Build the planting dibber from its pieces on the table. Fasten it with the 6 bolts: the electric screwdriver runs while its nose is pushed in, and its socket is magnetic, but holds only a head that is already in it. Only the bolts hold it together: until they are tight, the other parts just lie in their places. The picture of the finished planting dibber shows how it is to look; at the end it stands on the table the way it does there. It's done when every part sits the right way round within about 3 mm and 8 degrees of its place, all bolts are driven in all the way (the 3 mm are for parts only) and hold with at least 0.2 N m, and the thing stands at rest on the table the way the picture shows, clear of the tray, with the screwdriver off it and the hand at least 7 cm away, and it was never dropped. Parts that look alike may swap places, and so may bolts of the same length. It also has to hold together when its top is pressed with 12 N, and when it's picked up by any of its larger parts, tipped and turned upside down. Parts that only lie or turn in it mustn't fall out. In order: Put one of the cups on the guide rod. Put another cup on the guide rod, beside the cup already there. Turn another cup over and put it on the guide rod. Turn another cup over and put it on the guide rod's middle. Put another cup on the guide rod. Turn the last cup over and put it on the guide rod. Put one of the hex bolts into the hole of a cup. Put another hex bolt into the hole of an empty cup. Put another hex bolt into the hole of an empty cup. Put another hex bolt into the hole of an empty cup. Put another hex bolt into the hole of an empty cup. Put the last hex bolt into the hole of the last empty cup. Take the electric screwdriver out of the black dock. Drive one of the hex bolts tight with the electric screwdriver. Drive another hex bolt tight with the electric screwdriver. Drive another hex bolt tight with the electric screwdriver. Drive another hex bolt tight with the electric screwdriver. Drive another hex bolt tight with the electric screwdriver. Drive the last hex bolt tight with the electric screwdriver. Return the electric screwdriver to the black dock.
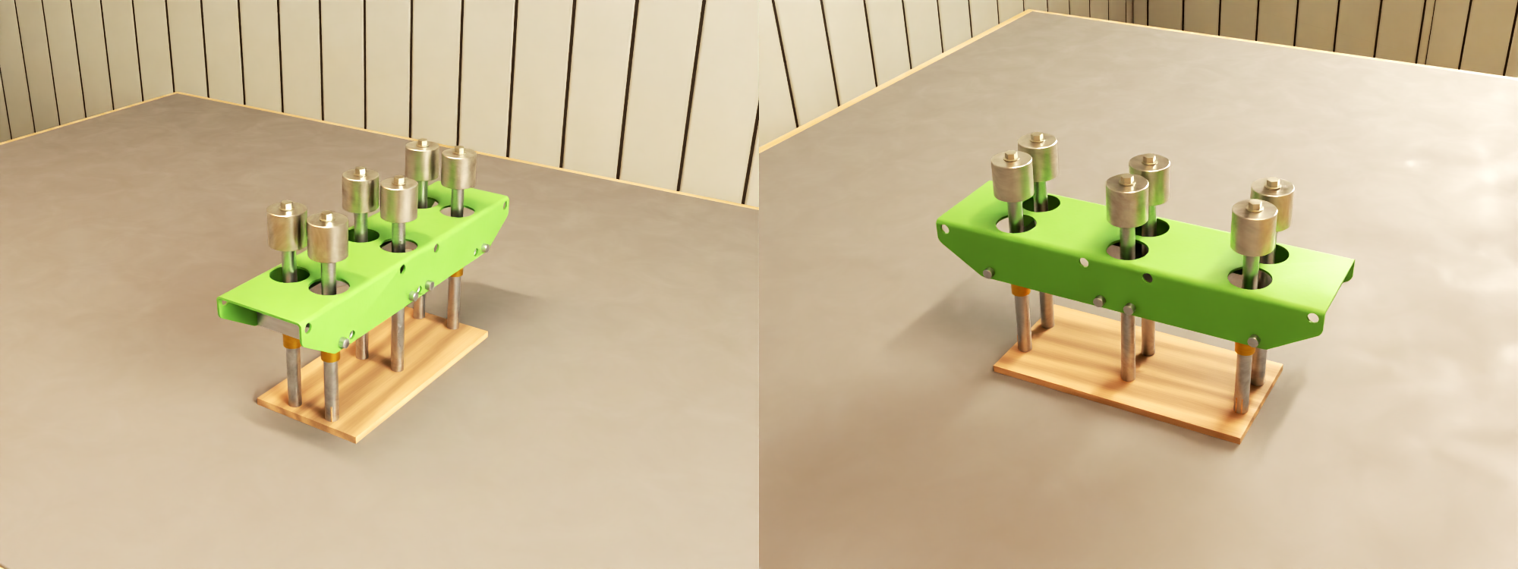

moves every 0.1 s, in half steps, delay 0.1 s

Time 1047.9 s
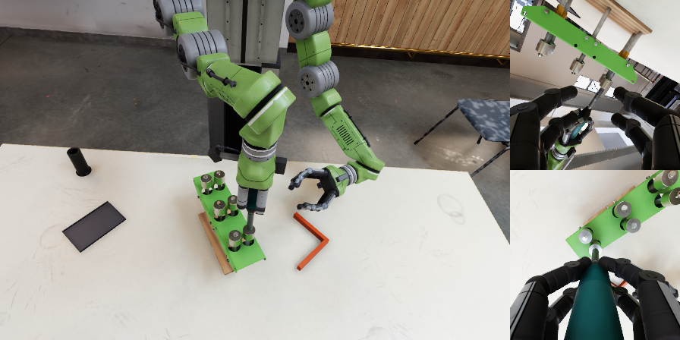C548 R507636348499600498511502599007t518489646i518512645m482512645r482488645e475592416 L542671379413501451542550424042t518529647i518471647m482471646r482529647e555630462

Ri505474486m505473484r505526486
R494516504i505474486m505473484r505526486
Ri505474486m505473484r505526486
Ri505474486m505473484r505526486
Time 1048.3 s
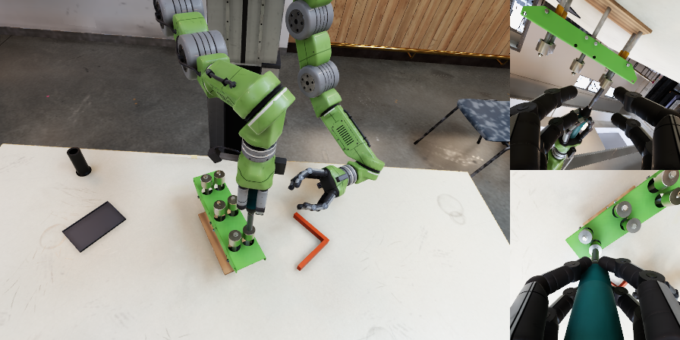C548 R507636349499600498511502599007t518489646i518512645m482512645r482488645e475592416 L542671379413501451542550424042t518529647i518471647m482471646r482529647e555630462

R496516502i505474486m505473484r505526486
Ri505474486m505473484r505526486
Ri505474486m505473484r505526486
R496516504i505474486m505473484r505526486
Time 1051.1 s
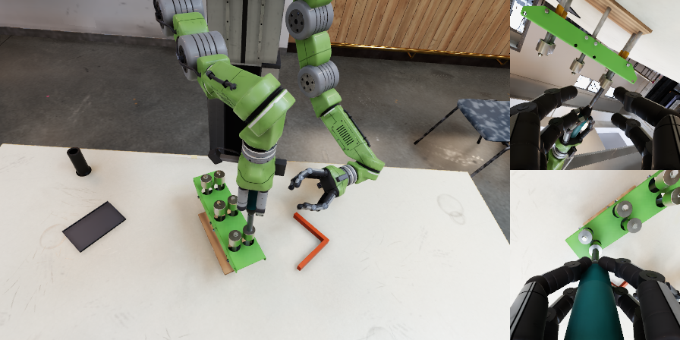C548 R507637348499600498511502599007t519489645i518512645m482512645r482489645e475593416 L542671379413501451542550424042t518529647i518471647m482471646r482529647e555630462

Ri505474486m505473485r505526486
Ri505474486m505473485r505526486
Ri505474486m505473485r505526486
Ri505474486m505473485r505526486
Ri505474486m505473485r505526486
Ri505474486m505473485r505526486
Ri505474486m505473485r505526486
Ri505474486m505473485r505526486
Ri505474486m505473485r505526486
Ri505474486m505473485r505526486
Ri505474486m505473485r505526486
Ri505474486m505473485r505526486
Ri505474486m505473485r505526486
Ri505474486m505473485r505526486
Ri505474486m505473485r505526486
Ri505474486m505473485r505526486
Ri505474486m505473485r505526486
Ri505474486m505473485r505526486
Ri505474486m505473485r505526486
Ri505474486m505473485r505526486
Ri505474486m505473485r505526486
Ri505474486m505473485r505526486
Ri505474486m505473485r505526486
Ri505474486m505473485r505526486
Ri505474486m505473485r505526486
Ri505474486m505473485r505526486
Ri505474486m505473485r505526486
Ri505474486m505473485r505526486
Ri505474486m505473485r505526486
Ri505474486m505473485r505526486
Ri505474486m505473485r505526486
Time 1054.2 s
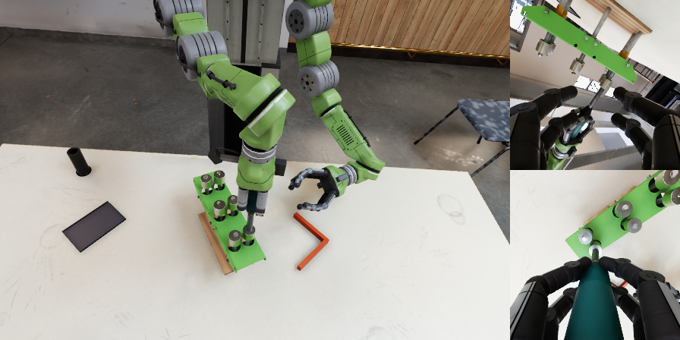C548 R507637348499600498511502599007t519489645i518512645m482512645r482489645e475593416 L542671379413501451542550424042t518529647i518471647m482471646r482529647e555630462

Ri505474486m505473485r505526486
Ri505474486m505473485r505526486
Ri505474486m505473485r505526486
Ri505474486m505473485r505526486
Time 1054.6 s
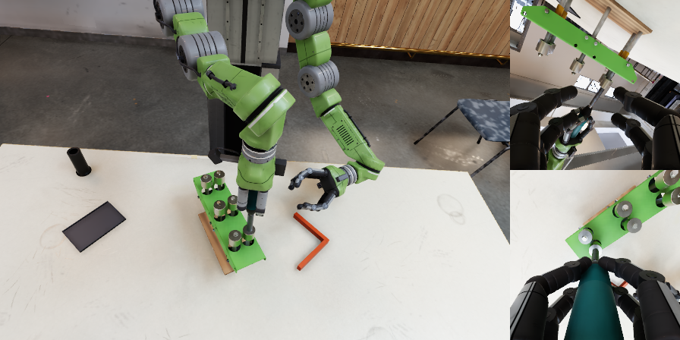C548 R507637348499600498511502599007t519489645i518512645m482512645r482489645e475593416 L542671379413501451542550424042t518529647i518471647m482471646r482529647e555630462

Ri505474486m505473485r505526486
Ri505474486m505473485r505526486
Ri505474486m505473485r505526486
Ri505474486m505473485r505526486
Ri505474486m505473485r505526486
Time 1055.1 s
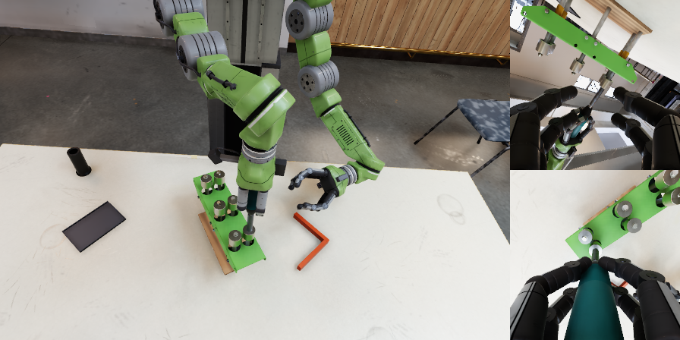C548 R507637348499600498511502599007t519489645i518512645m482512645r482489645e475593416 L542671379413501451542550424042t518529647i518471647m482471646r482529647e555630462

Ri505474486m505473485r505526486
Ri505474486m505473485r505526486
Ri505474486m505473485r505526486
Ri505474486m505473485r505526486
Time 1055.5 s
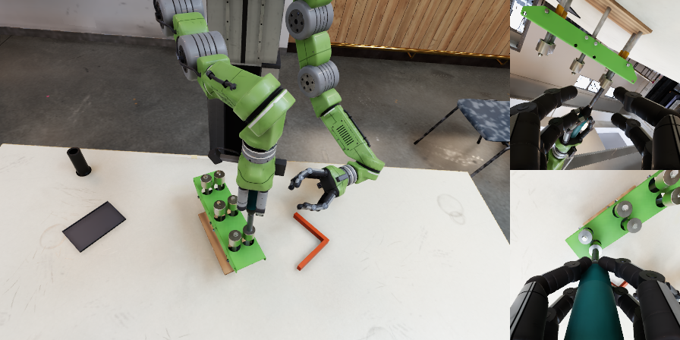C548 R507637348499600498511502599007t519489645i518512645m482512645r482489645e475593416 L542671379413501451542550424042t518529647i518471647m482471646r482529647e555630462

Ri505474486m505473485r505526486
Ri505474486m505473485r505526486
Ri505474486m505473485r505526486
Ri505474486m505473485r505526486
Ri505474486m505473485r505526486
R496506504i505474486m505473485r505526486
R496498502i505474486m505473485r505526486
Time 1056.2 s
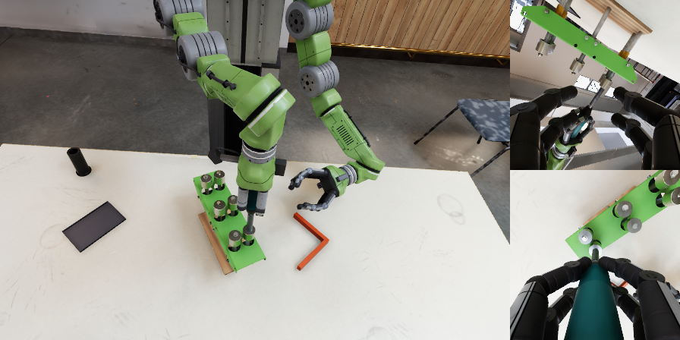C548 R507637348499600498511502599007t519489645i518512645m482512645r482489645e475593416 L542671379413501451542550424042t518529647i518471647m482471646r482529647e555630462

R496488502i505474486m505473485r505526486
R496480504i505474486m505473485r505526486
R496474504i505474486m505473485r505526486
R496466504i505474486m505473485r505526486
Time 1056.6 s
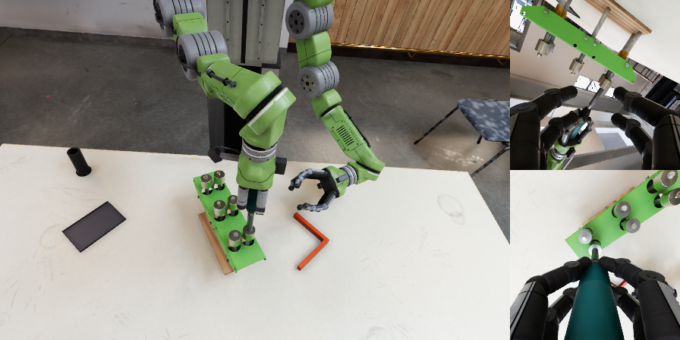C548 R507636348499600499511502599007t519489646i518512645m482512645r482488645e475592417 L542671379413501451542550425042t518529647i518471647m482471646r482529647e555630462

R498470504i505474486m505473485r505526486
R498478502i505474486m505473485r505526486
R498486500i505474486m505473485r505526486
Ri505474486m505473485r505526486
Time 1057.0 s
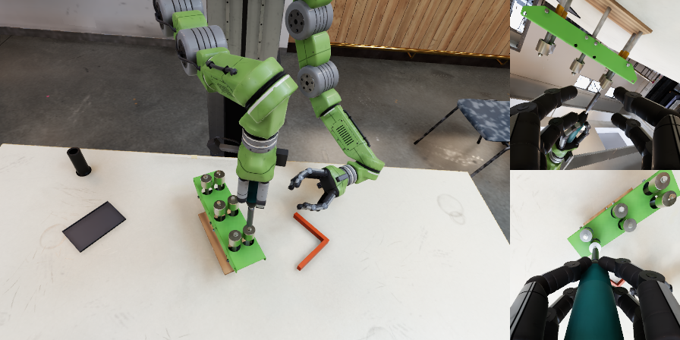C548 R507630349499600498511502599007t519489646i518512645m482512645r482488645e475589416 L541671379413501451542550424042t518529647i518471647m482471646r482529647e555630462

Ri505474486m505473485r505526486
Ri505474486m505473485r505526486
Ri505474486m505473485r505526486
Ri505474486m505473485r505526486
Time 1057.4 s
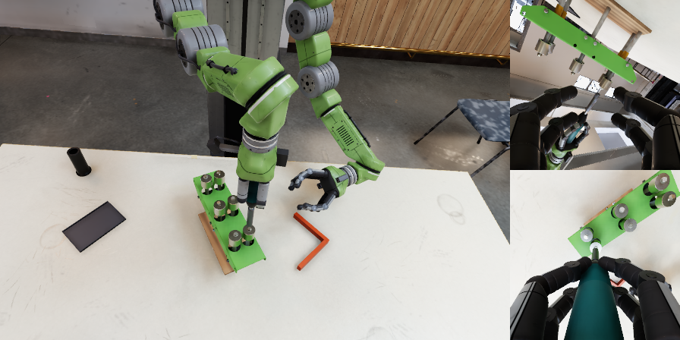C548 R507630348499600499511502599007t519489646i518512645m482512645r482488645e475588416 L542671379413501451542550425042t518529647i518471647m482471646r482529647e555630462

Ri505474486m505473485r505526486
Ri505474486m505473485r505526486
Ri505474485m505473484r505526485
Ri505474485m505473484r505526485
Rt497519490i505474486m505473485r505526486
Ri505474486m505473485r505526486
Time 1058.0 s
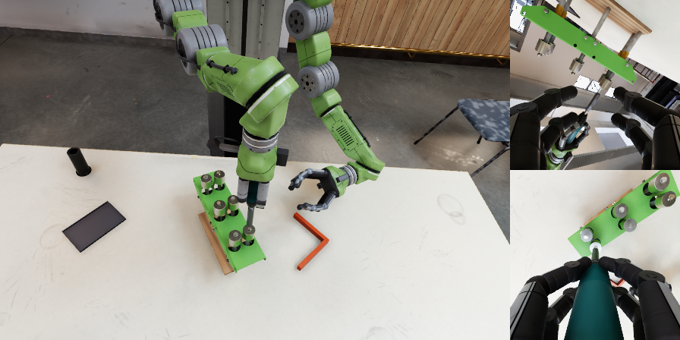C548 R507630348499600498511502599007t518489646i518512645m482512645r482488645e475588416 L542671379413501451542550424042t518529647i518471647m482471646r482529647e555630462

Ri505474486m505473485r505526486
Ri505474485m505473484r505526485
Ri505474485m505473484r505526485
Ri505474486m505473485r505526486
Ri505474486m505473485r505526486
Ri505474486m505473485r505526486
Ri505474485m505473485r505526485
Ri505474485m505473485r505526485
Ri505474485m505473485r505526485
Ri505474485m505473485r505526485
Ri505474485m505473485r505526485
Ri505474485m505473485r505526485
Ri505474485m505473485r505526485
Ri505474485m505473485r505526485
Ri505474485m505473485r505526485
Ri505474485m505473485r505526485
Ri505474485m505473485r505526485
Ri505474485m505473485r505526485
Ri505474485m505473485r505526485
Ri505474485m505473485r505526485
Ri505474485m505473485r505526485
Ri505474485m505473485r505526485
Ri505474485m505473485r505526485
Ri505474485m505473485r505526485
Ri505474485m505473485r505526485
Ri505474485m505473485r505526485
Ri505474485m505473485r505526485
Ri505474485m505473485r505526485
Ri505474485m505473485r505526485
Ri505474485m505473485r505526485
Ri505474485m505473485r505526485
Ri505474485m505473485r505526485
Ri505474485m505473485r505526485
Ri505474485m505473485r505526485
Ri505474485m505473485r505526485
Ri505474485m505473485r505526485
Ri505474485m505473485r505526485
Ri505474485m505473485r505526485
Ri505474485m505473485r505526485
Ri505474485m505473485r505526485
Ri505474485m505473485r505526485
Ri505474485m505473485r505526485
Ri505474485m505473485r505526485
Ri505474485m505473485r505526485
Ri505474485m505473485r505526485
Ri505474485m505473485r505526485
Ri505474485m505473485r505526485
Ri505474485m505473485r505526485
Ri505474485m505473485r505526485
Ri505474485m505473485r505526485
Ri505474485m505473485r505526485
Ri505474485m505473485r505526485
Ri505474485m505473485r505526485
Ri505474485m505473485r505527485
Ri505474485m505473485r505527485
Ri505474485m505473485r505526485
Ri505474485m505473485r505526485
Ri505474485m505473485r505527485
Ri505474485m505473485r505527485
Ri505474485m505473485r505527485
Ri505474485m505473485r505527485
Ri505474485m505473485r505527485
Ri505474485m505473485r505527485
Ri505474485m505473485r505527485
Ri505474485m505473485r505527485
Ri505474485m505473485r505527485
Ri505474485m505473485r505527485
Ri505474485m505473485r505527485
Ri505474485m505473485r505527485
Ri505474486m505473486r505527485
Ri505474486m505473486r505527485
Ri505473485m505473485r505527485
Ri505473485m505473485r505527485
Ri505474485m505473485r505527485
Ri505474485m505473485r505527485
Ri505474485m505473485r505527485
Ri505474485m505473485r505527485
Ri505474485m505473485r505527485
Ri505474485m505473485r505527485
Ri505474485m505473485r505527485
Ri505474485m505473485r505527485
Ri505474485m505473485r505527485
Ri505474485m505473485r505527485
Ri505474485m505473485r505527485
Ri505474485m505473485r505527485
Ri505474485m505473485r505527485
Ri505474485m505473485r505527485
Ri505474485m505473485r505527485
Ri505474485m505473485r505527485
Ri505474485m505473485r505527485
Ri505474485m505473485r505527485
Ri505474486m505473485r505527485
Ri505474486m505473485r505527485
Ri505474485m505473485r505527485
Ri505474485m505473485r505527485
Ri505474486m505473485r505527485
Ri505474486m505473485r505527485
Ri505474486m505473485r505527485
Ri505474485m505473485r505527485
Ri505474485m505473485r505527485
Ri505474486m505473485r505527485
Ri505474486m505473485r505527485
Ri505474486m505473485r505527485
Ri505474485m505473485r505527485
Ri505474485m505473485r505527485
Ri505474486m505473485r505527485
Ri505474486m505473485r505527485
Ri505474486m505473485r505527485
Ri505474485m505473485r505527485
Ri505474485m505473485r505527485
Ri505474486m505473485r505527485
Ri505474486m505473485r505527485
Ri505474486m505473485r505527485
Ri505474485m505473485r505527485
Ri505474485m505473485r505527485
Ri505474486m505473485r505527485
Ri505474486m505473485r505527485
Ri505474486m505473485r505527485
Ri505474485m505473485r505527484
Ri505474485m505473485r505527484
Ri505474485m505473485r505527485
Ri505474485m505473485r505527485
Ri505474486m505473485r505527485
Ri505474486m505473485r505527485
Ri505474485m505473484r505527484
Ri505474485m505473484r505527484
Ri505474485m505473485r505527485
Ri505474485m505473485r505527484
Ri505474485m505473485r505527484
Ri505474485m505473485r505527484
Ri505474486m505473485r505527485
Ri505474486m505473485r505527485
Ri505474485m505473485r505527484
Ri505474485m505473485r505527484
Ri505474485m505473485r505527484
Ri505474485m505473485r505527485
Ri505474485m505473485r505527485
Ri505474485m505473485r505527484
Ri505474485m505473485r505527484
Ri505474485m505473485r505527484
Ri505474485m505473485r505527484
Ri505474485m505473485r505527484
Ri505474485m505473485r505527485
Ri505474485m505473484r505527484
Ri505474485m505473485r505527484
Ri505474485m505473485r505527484
Ri505474485m505473485r505527484
Ri505474485m505473484r505527484
Ri505474485m505473484r505527484
Ri505474485m505473485r505527484
Ri505474485m505473485r505527484
Ri505474485m505473485r505527484
Ri505474485m505473484r505527484
Ri505474485m505473484r505527484
Ri505474485m505473485r505527484
Ri505474485m505473485r505527484
Ri505474485m505473485r505527484
Ri505474485m505473484r505527484
Ri505474485m505473484r505527484
Ri505474485m505473484r505527484
Ri505474485m505473485r505527484
Ri505474485m505473485r505527484
Ri505474485m505473485r505527484
Ri505474485m505473484r505527484
Ri505474485m505473484r505527484
Ri505474485m505473484r505527484
Ri505474485m505473485r505527484
Ri505474485m505473485r505527484
Ri505474485m505473484r505527484
Ri505474485m505473484r505527484
Ri505474485m505473484r505527484
Ri505474485m505473485r505527484
Ri505474485m505473485r505527484
Ri505474485m505473484r505527484
Ri505474485m505473484r505527484
Ri505474485m505473484r505527484
Ri505474485m505473485r505527484
Ri505474485m505473485r505527484
Ri505474485m505473484r505527484
Ri505474485m505473484r505527484
Ri505474485m505473484r505527484
Ri505474485m505473485r505527484
Ri505474485m505473485r505527484
Ri505474485m505473484r505527484
Ri505474485m505473484r505527484
Ri505474485m505473484r505527484
Ri505474485m505473485r505527484
Ri505474485m505473485r505527484
Ri505474485m505473484r505527484
Ri505474485m505473484r504527484
Ri505474485m505473484r504527484
Ri505474485m505473485r504527484
R496494502i505474485m505473485r504527484
R492490501i505474485m505473484r504527484
R484486495i505474485m505473484r504527484
R473484490500498498500i505474485m505473484r504527484
R467488489i505474485m505473485r504527484
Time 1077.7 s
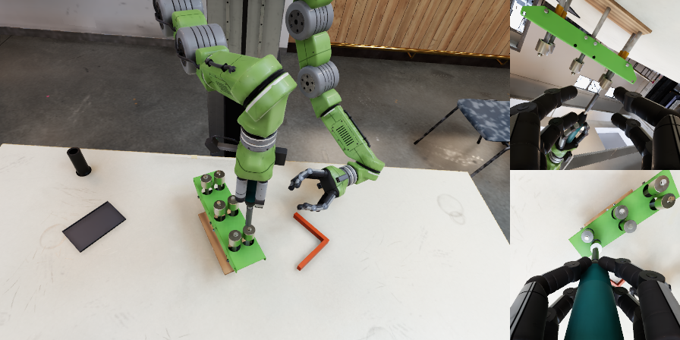C548 R505629348499600498511502599007t518489646i518512645m482512645r482488645e475588415 L542671379413501451542550424042t518529647i518471647m482471646r482529647e555630462

R467494489500498500500i505474485m505473485r504527484
R471500490500498500500i505474485m505473484r504527484
R481504494i505474485m505473484r504527484
R490506499i505474485m505473484r504527484
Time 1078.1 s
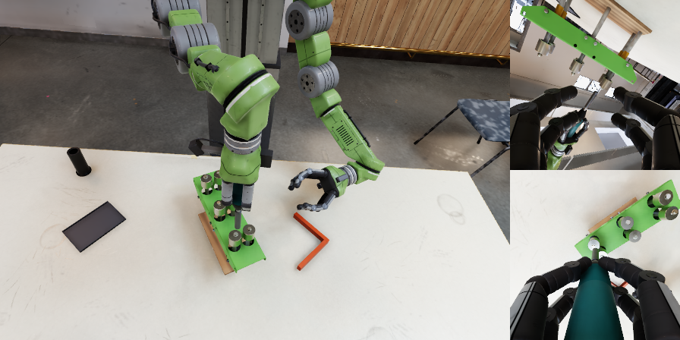C548 R499628345499600499509501600007t518489646i518512645m482512645r482488645e472587414 L541671379413501451542550424042t518529647i518471647m482471646r482529647e555630462

R496502502i505474485m505473485r504527484
R498498504498500500500i505474485m505473485r504527484
Ri505474485m504473484r504527484
Ri505474485m504473484r504527484
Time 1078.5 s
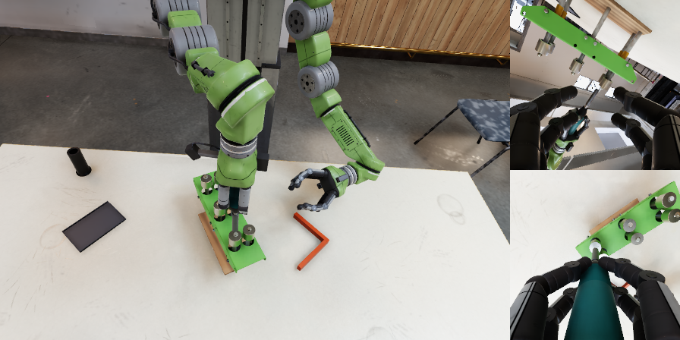C548 R498629344499600498509502600007t518489646i518512645m482512645r482488645e471588414 L542671379413501451542550424042t518529647i518471647m482471646r482529647e555630462

Ri505474485m504473484r504527484
Ri505474485m504473485r504527484
Ri505474485m504473485r504527484
Ri505474485m504473484r504527484
Ri505474485m504473484r504527484
Ri505474485m504473484r504527484
R496496502i505474485m504473485r504527484
Ri505474485m504473485r504527484
Ri504474485m504473484r504527484
Ri504474485m504473484r504527484
Ri504474485m504473484r504527484
Ri504474485m504473484r504527484
Ri504474485m504473485r504527484
Ri504474485m504473485r504527484
Ri504474485m504473484r504527484
Ri504474485m504473484r504527484
Ri504474485m504473484r504527484
Ri504474485m504473485r504527484
Ri504474485m504473485r504527484
Ri504474485m504473484r504527484
Ri504474485m504473484r504527484
Ri504474485m504473484r504527484
Ri504474485m504473485r504527484
Ri504474485m504473485r504527484
Rt498519490i504474485m504473484r504527484
Ri504474485m504473484r504527484
Ri504474485m504473485r504527484
Ri504474485m504473485r504527484
Ri504474485m504473485r504527484
Ri504474485m504473485r504527484
Ri504474485m504473485r504527484
Ri504474485m504473485r504527484
Ri504474485m504473485r504527484
Ri504474485m504473485r504527484
Ri504473485m504473485r504527484
Ri504473485m504473485r504527484
Ri505474485m504473485r504527484
Ri505474485m504473485r504527484
Ri505474485m504473485r504527484
Ri505473485m505473485r504527484
Ri505473485m505473485r504527484
Ri505474485m505473485r504527484
Ri505474485m505473485r504527484
Ri505474485m505473485r504527484
Ri505473485m505473485r504527484
Ri505473485m505473485r504527484
Ri505474485m505473485r504527484
Ri505474485m505473485r505527484
Ri505473485m505473485r505527484
Ri505473485m505473485r505527484
Ri505473485m505473485r505527484
Ri505474485m505473485r505527484
Ri505474485m505473485r505527484
Ri505473485m505473485r505527484
Ri505473485m505473485r505527484
Ri505473485m505473485r505527484
Ri505474485m505473485r505527484
Ri505474485m505473485r505527484
Ri505473485m505473485r505527484
Ri505473485m505473485r505527484
Ri505473485m505473485r505527484
Ri505473485m505473485r505527484
Ri505473485m505473485r505527484
Ri505473485m505473485r505527484
Ri505473485m505473485r505527484
Ri505473485m505473485r505527484
Ri505473485m505473485r505527484
Ri505473485m505473485r505527484
Ri505473485m505473485r505527484
Ri505473485m505473485r505527484
Ri505473485m505473485r505527484
Ri505473485m505473485r505527484
Ri505473485m505473485r505527484
Ri505473485m505473485r505527484
Ri505473485m505473485r505527484
Ri505473485m505473485r505527484
Ri505473485m505473485r505527484
Ri505473485m505473485r505527484
Ri505473485m505473485r505527484
Ri505473485m505473485r505527484
Ri505473485m505473485r505527484
Ri505473485m505473485r505527484
Ri505473485m505473485r505527484
Ri505473485m505473485r505527484
Ri505473485m505473485r505527484
Ri505473485m505473485r505527484
Ri505473485m505473485r505527484
Ri505473485m505473485r505527484
Ri505473485m505473485r505527484
Ri505473485m505473485r505527484
Ri505473485m505473485r505527484
Ri505473485m505473485r505527484
Ri505473485m505473485r505527484
Ri505473485m505473485r505527484
Ri505473485m505473485r505527484
Ri505473485m505473485r505527484
Rt497518491i505473485m505473485r505527484
Ri505473485m505473485r505527484
R498496504500498500500i505473485m505473485r505527484
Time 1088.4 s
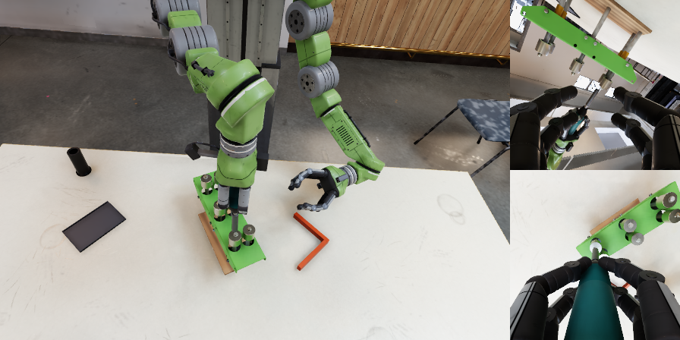C548 R498629344499600498509502600007t519489646i518512645m482512645r482488645e471588414 L542671379413501451542550424042t518529647i518471647m482471646r482529647e555630462

R498500504500496500500i505474485m505473485r505527484
R496502502500494500500i505474485m505473485r505527484
R496504502500494500500i505474485m505473485r505527484
R498502502i505473485m505473485r505527484
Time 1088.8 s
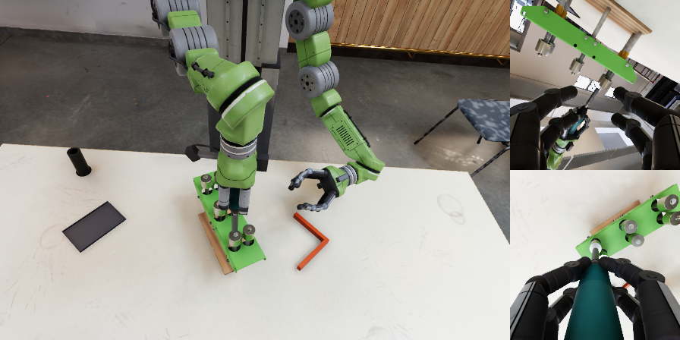C548 R498630344499600498506502600007t518489646i518512645m482512645r482488645e471588414 L542671379413501451542550424042t518529647i518471647m482471646r482529647e555630462

Ri505473485m505473485r505527484
Ri505474485m505473485r505527484
Ri505474485m505473485r505527484
Ri505474485m505473485r505527484
Ri505473485m505473485r505527484
Ri505474485m505473485r505527484
Ri505474485m505473485r505527484
Ri505474485m505473485r505527484
Ri505474485m505473485r505527484
Ri505474485m505473485r505527484
Ri505474485m505473485r505527484
Ri505474485m505473485r505527484
Ri505474485m505473485r505527484
Ri505474485m505473485r505527484
Ri505474485m505473485r505527484
Ri505474485m505473485r505527484
Ri505474485m505473485r505527484
Ri505474485m505473485r505527484
Ri505474485m505473485r505527484
Ri505474485m505473485r505527484
Ri505474485m505473485r505527484
Ri505474485m505473485r505527484
Ri505474485m505473485r505527484
Ri505474485m505473485r505527484
Ri505474485m505473485r505527484
Ri505474485m505473485r505527484
Ri505474485m505473485r505527484
Rt497519490i505474485m505473485r505527484
Ri505474485m505473485r505527484
Ri505474485m505473485r505527484
Ri505474485m505473485r505527484
Ri505474485m505473485r505527484
Ri505474485m505473485r505527484
Ri505474485m505473485r505527484
Ri505474485m505473485r505527484
Ri505474485m505473485r505527484
Ri505474485m505473485r505527484
Ri505474485m505473485r505527484
Ri505474485m505473485r505527484
Ri505474485m505473485r505527484
Ri505474485m505473485r505527484
Ri505474485m505473485r505527484
Ri505474485m505473485r505527484
Ri505474485m505473485r505527484
Ri505474485m505473485r505527484
Ri505474485m505473485r505527484
Ri505474485m505473485r505527484
Ri505474485m505473485r505527484
Ri505474485m505473485r505527484
Ri505474485m505473485r505527484
Ri505474485m505473485r505527484
R496500504i505474485m505473485r505527484
R496506504i505474485m505473485r505527484
